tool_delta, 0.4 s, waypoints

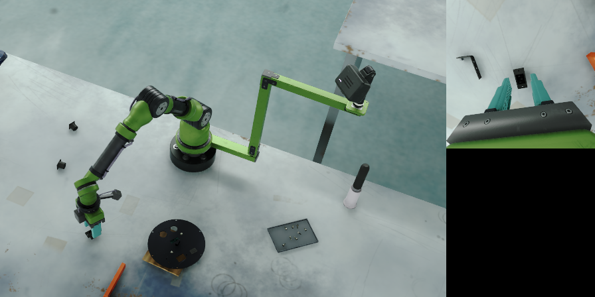R -280 1577 1019, 0 100 0, 61 0 -80, 41. Camera 2383, 6 75 66, 100 -9 0

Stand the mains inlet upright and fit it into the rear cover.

R500500509500500499494
